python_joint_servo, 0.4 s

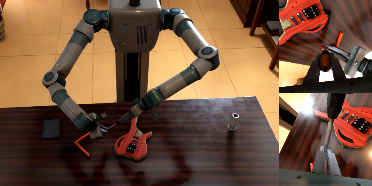R joints 62 34 -65 74 -80 101 -60, 586 -194 105, -46 36 -81, 89 23 -40, 8. L joints 96 18 -108 84 -50 50 98, 611 -92 222, -19 -59 -79, 79 -57 23, 27. Torso joints 730. Base. Camera 1805 -134 1547, -72 7 -69, 8 100 3
right.servo_j([1.083, 0.591, -1.130, 1.297, -1.400, 1.767, -1.041])
right.gripper.move(0.008)
left.servo_j([1.667, 0.309, -1.884, 1.471, -0.865, 0.873, 1.716])
left.gripper.move(0.027)
torso.move(0.730)
base.move(0.000, 0.000, 0.000)

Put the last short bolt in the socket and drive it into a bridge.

right.servo_j([1.133, 0.600, -1.126, 1.233, -1.380, 1.819, -1.087])
right.gripper.move(0.009)
left.servo_j([1.749, 0.290, -1.929, 1.478, -0.892, 0.922, 1.778])
left.gripper.move(0.000)
